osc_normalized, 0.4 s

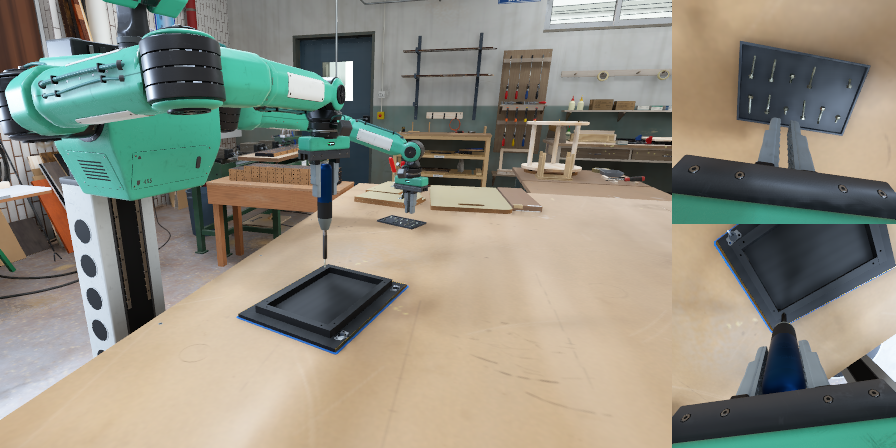R 490 107 213, 0 0 -100, -42 -91 0, 35. L 531 682 44, 0 0 -100, -96 28 0, 10. Base. Camera 913 -687 391, -43 86 -28, 90 44 0

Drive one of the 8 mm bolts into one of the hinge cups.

[0.001, 0.001, -0.016, 0.000, 0.000, 0.000, 1.00, 0.000, 0.000, 0.000, 0.000, 0.000, 0.000, 0.82, 0.000, 0.000, 0.000]
